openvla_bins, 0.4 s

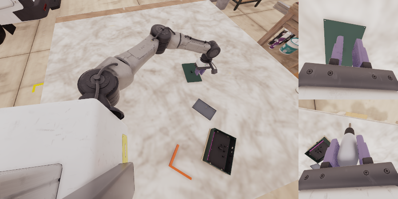R 317 441 196, 12 58 81, -82 52 -25, 34. L 363 -199 726, 1 53 85, -99 9 -5, 22. Base. Camera 1454, 0 -42 -91

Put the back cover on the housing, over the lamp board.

128 128 128 128 128 128 37 126 79 152 146 127 128 60 128 128 128
